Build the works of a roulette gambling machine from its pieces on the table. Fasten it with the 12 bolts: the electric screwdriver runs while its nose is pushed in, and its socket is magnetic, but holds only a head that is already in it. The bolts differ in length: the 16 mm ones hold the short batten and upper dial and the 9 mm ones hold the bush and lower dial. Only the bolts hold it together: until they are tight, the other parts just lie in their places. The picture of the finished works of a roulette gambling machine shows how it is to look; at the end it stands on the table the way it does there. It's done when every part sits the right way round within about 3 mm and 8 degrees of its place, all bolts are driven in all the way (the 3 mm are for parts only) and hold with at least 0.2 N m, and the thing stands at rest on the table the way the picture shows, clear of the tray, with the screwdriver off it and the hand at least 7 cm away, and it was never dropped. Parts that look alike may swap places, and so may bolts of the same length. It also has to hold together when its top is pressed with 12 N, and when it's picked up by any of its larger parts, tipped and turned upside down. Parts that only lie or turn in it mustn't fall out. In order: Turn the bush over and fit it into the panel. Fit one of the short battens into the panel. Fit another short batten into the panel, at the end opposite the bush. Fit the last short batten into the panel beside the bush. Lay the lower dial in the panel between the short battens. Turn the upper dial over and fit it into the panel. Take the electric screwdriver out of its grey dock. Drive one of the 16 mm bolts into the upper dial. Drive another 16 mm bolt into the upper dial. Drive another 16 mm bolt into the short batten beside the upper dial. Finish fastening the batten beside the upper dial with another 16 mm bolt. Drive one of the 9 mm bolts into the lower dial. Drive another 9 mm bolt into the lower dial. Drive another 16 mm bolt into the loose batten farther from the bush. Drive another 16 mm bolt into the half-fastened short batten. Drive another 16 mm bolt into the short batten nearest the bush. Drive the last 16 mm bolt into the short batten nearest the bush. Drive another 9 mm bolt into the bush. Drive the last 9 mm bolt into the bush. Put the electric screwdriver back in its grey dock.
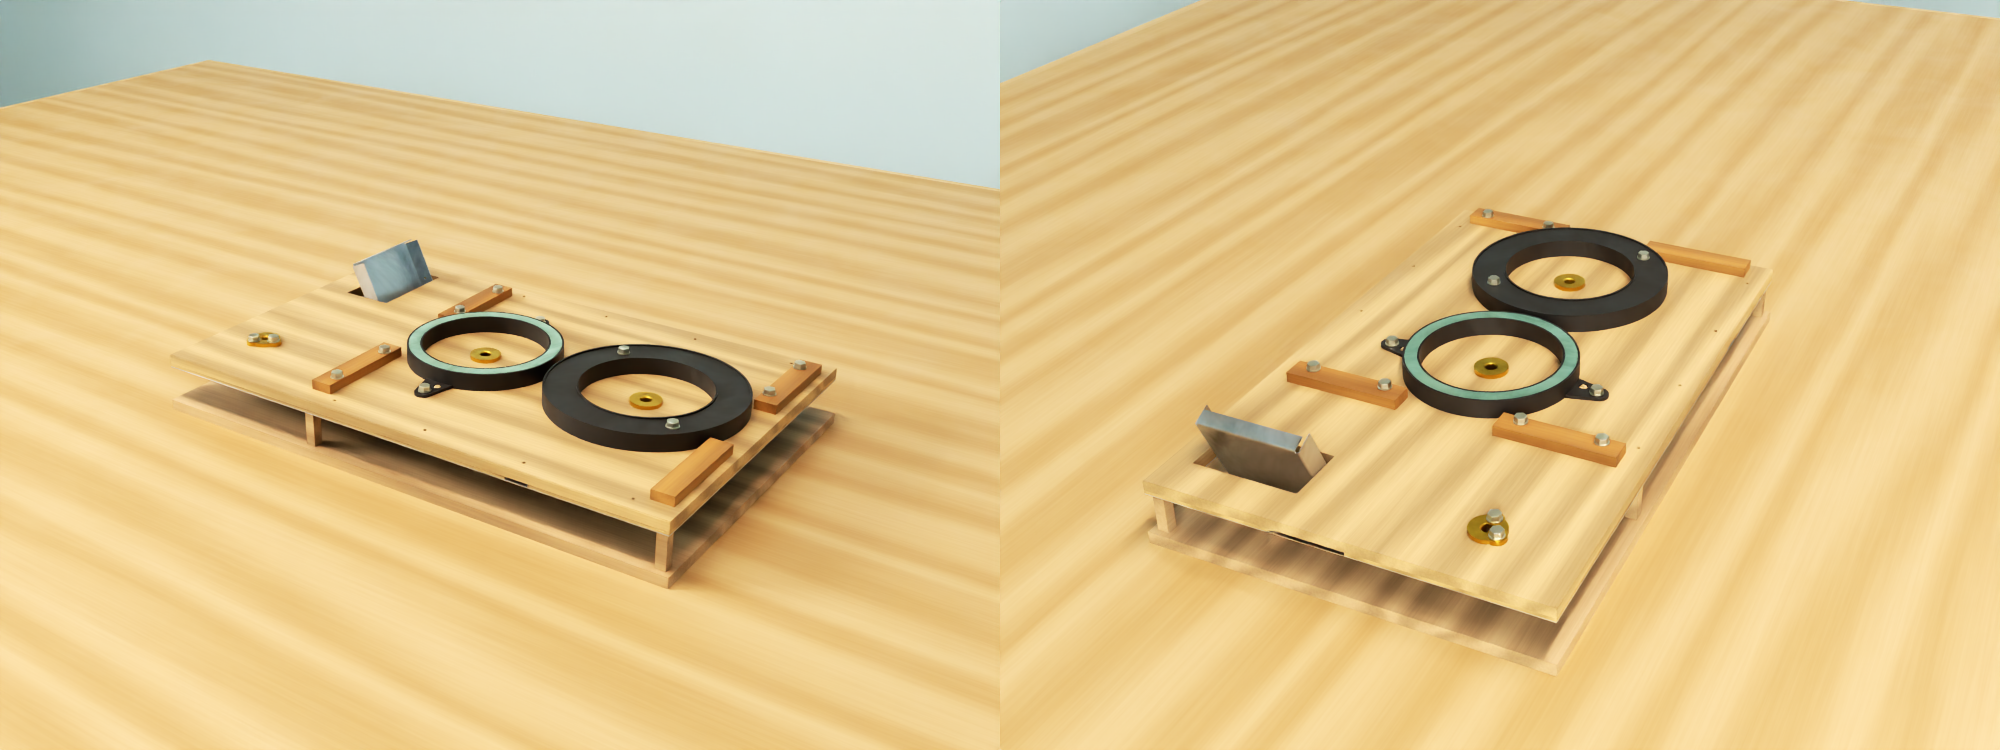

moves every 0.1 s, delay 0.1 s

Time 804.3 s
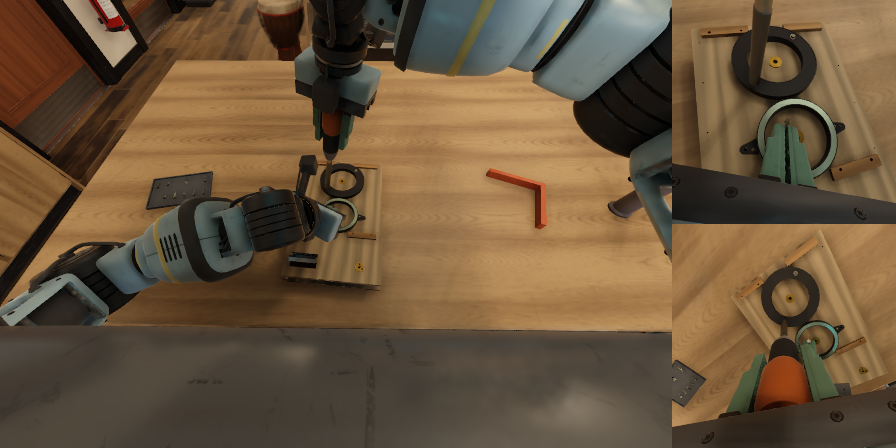C559 R500574338490600502594510467037e572528300 L500609323534575557586500449002e408591279

R501502505500470500500
R500502505500470500500
R499501505500470500500
R498501504501469500500
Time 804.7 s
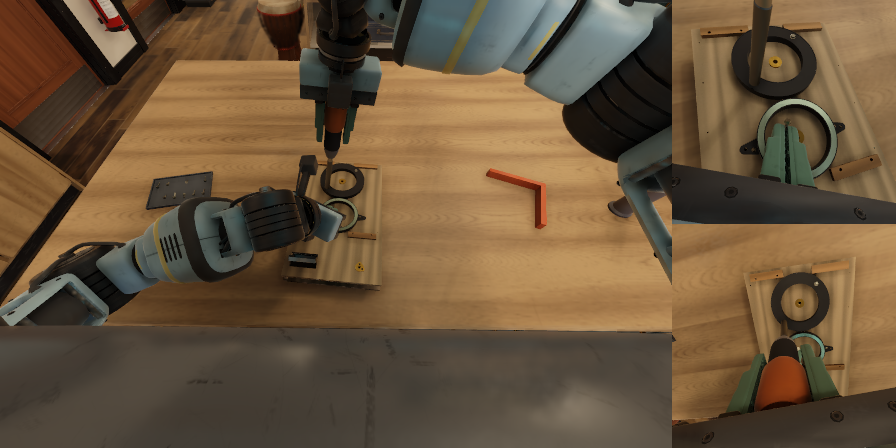C559 R500574340490599497599511512036e570530301 L500609323534575557586500449002e408591279

R498502504501468500500
R498501504500467500500
R498501505500468500500
R497501505500467500500
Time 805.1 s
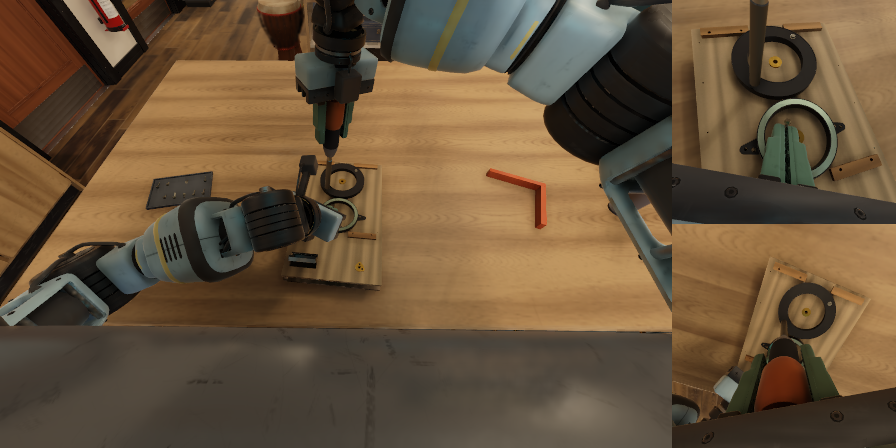C559 R500574341492599493582510557037e566531301 L500609323534575557586500449002e408591279

R496501505501467500500
R496501505500467500500
R496501504501466500500
R496501503501466501500
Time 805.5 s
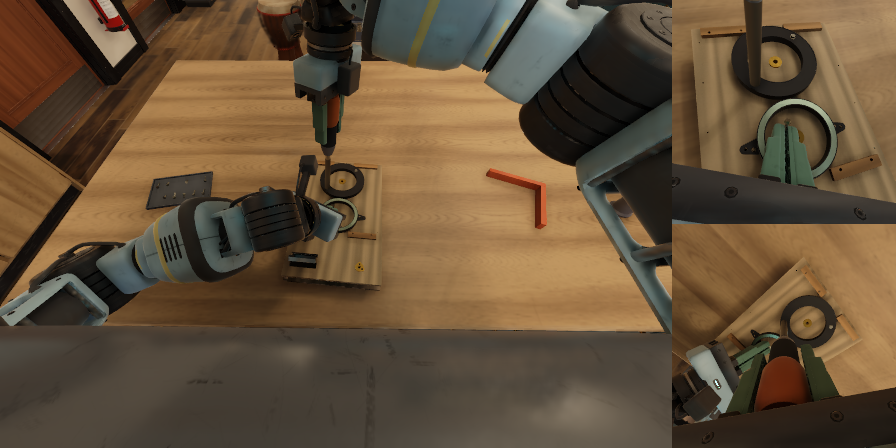C559 R498574342497599490543510590037e560531301 L500609323534575557586500449002e408591278

R496500503501467501500
R496500503500467501500
R496501502501466500500
R496501501501467501500
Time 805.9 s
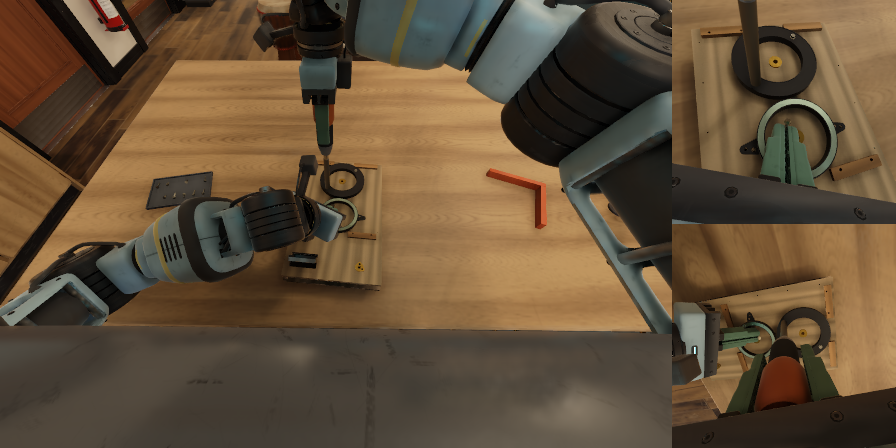C559 R496574342502599490493511599037e555530300 L500609323534575557586500449002e408591278

R496501501501467501500
R496501501500468500500
R496501500500468500500
R497500500501468501500
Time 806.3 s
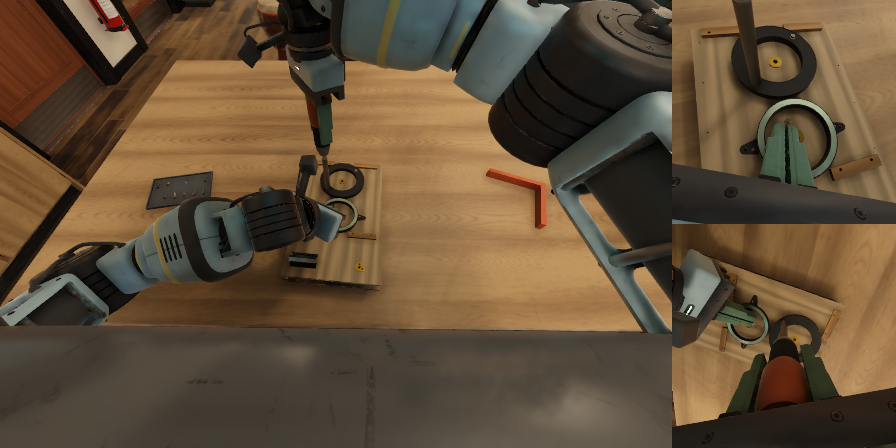C559 R495574341507599492447511584037e552530300 L500609323534575557586500449002e408591279

R497501500500468501500
R497501499500468501500
R498501498501469500500
R498501498501470501500
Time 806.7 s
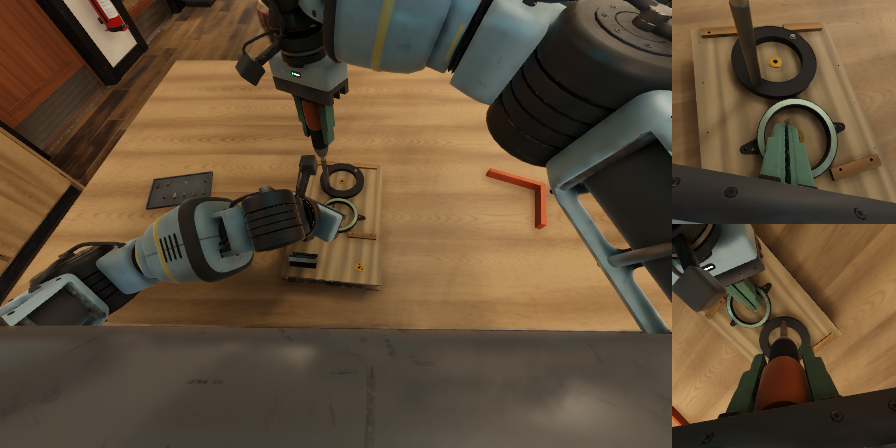C559 R494574340510599496414511549037e552529300 L500609323534575557586500449002e408591278

R499502499500471501500
R498502499499472501500
R499500499500472500500
R499500498500472500500
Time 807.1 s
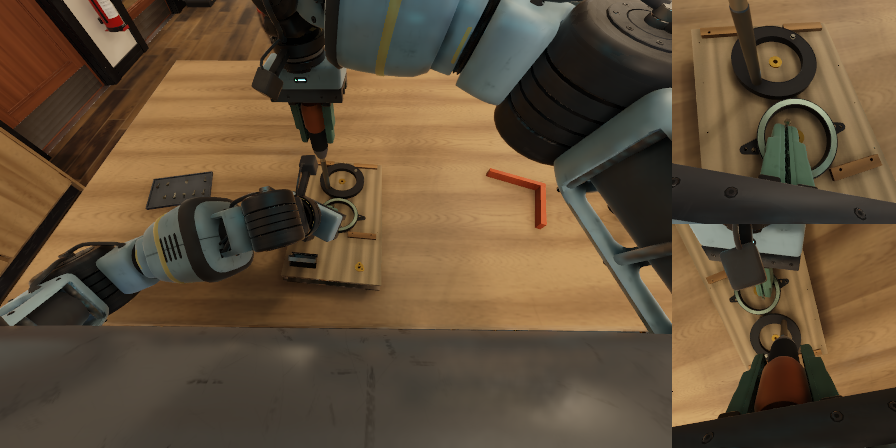C559 R494574339511599501401511508036e554529300 L500609323534575557586500449002e408591279

R500501498499473501500
R500500498499475501500
R500500498499475501500
R501500499499476501500
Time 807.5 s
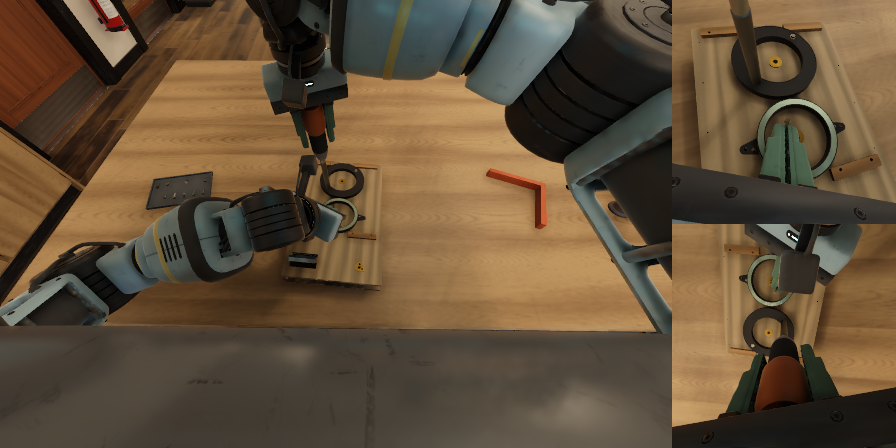C559 R494574337510599505406511469037e557529300 L500609323534575557586500449002e408591278

R501500499499477501500
R501501499499478500500
R501501499499479500500
R501501499499482500500
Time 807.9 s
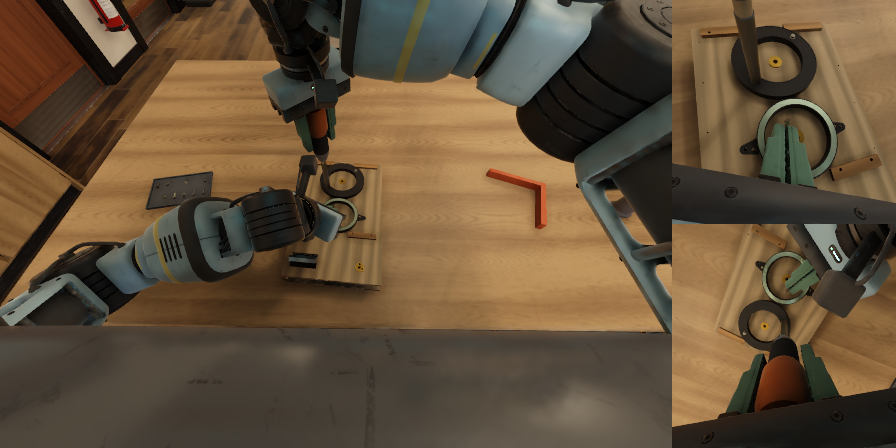C559 R495574336507599507422510439037e560529301 L500609323534575557586500449002e408591278

hold
R500501501499498501500
hold
hold
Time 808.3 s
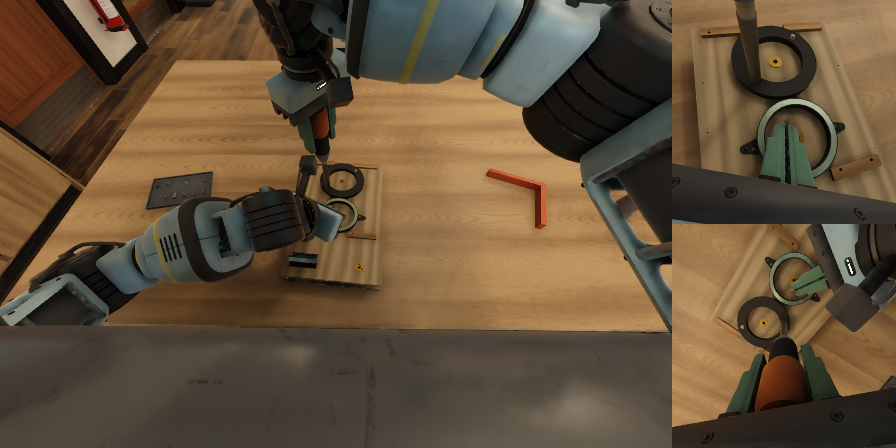C559 R495574336507599508427511432037e561529301 L500609323534575557586500449002e408591278

hold
hold
hold
hold
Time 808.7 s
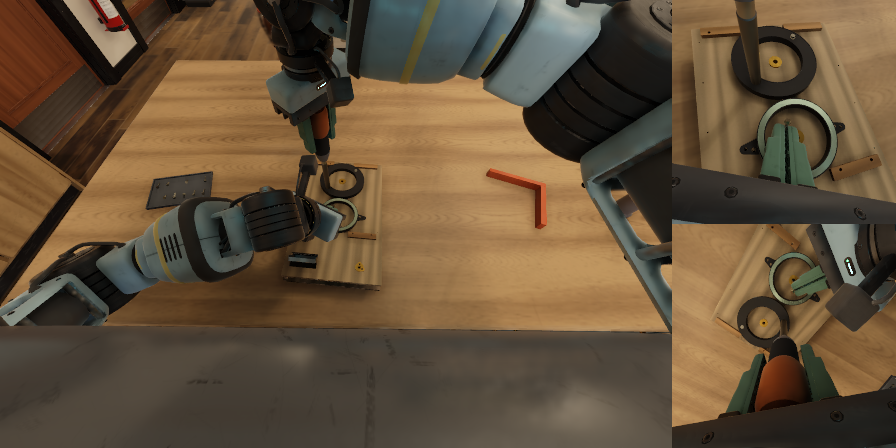C559 R495574336507599508427510432036e561529301 L500609323534575557586500449002e408591278

R500502501499500500516
hold
hold
hold
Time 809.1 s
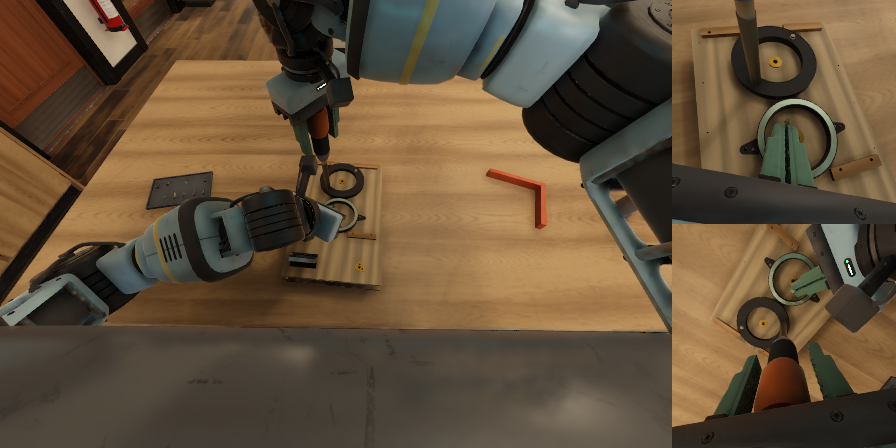C559 R495574336507599508427510432052e561530301 L500609323534575557586500449002e408591278

R499501501500503500500
R499501501501513501500
R500501502502524502500
R501501502502529503500
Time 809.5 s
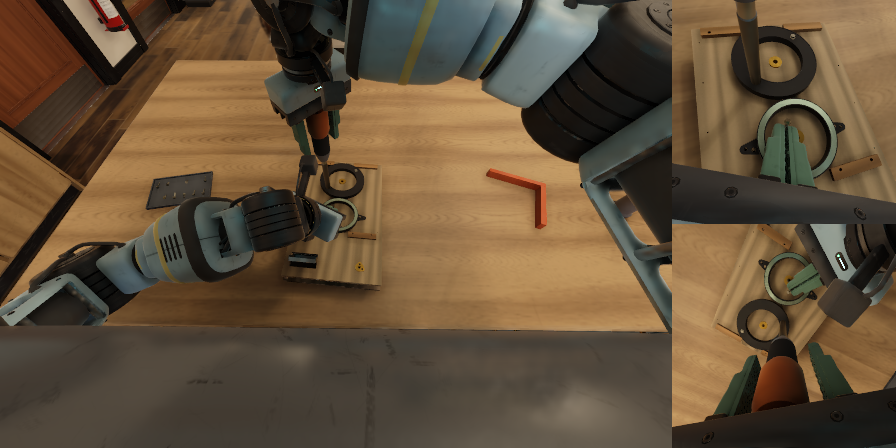C559 R495574336507599508415510447052e561530301 L500609323534575557586500449002e408591278

R500501502502531503500
R499501502502533503500
R499501501502535503500e500497500
R500501501502537503500 Le500502498
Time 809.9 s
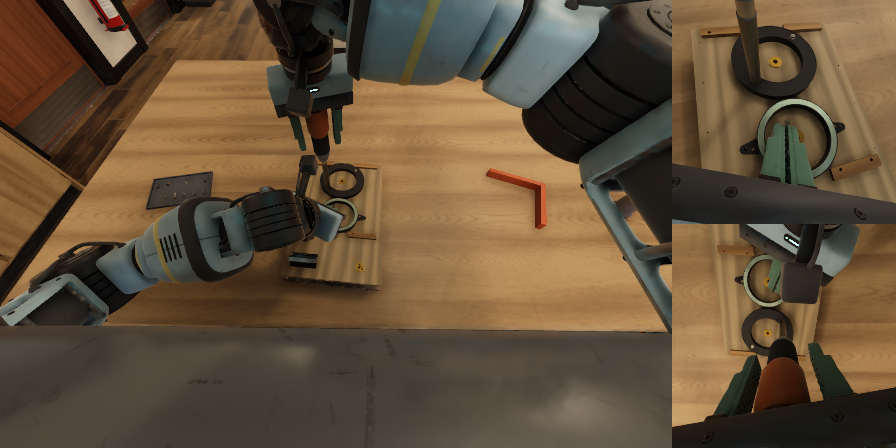C559 R494574336506599508400506495052e561529301 L500609323534575557586500449002e409591279

R501500501502539503500
R500500502503541504500
R500503502502543504500
R500500501503545504500
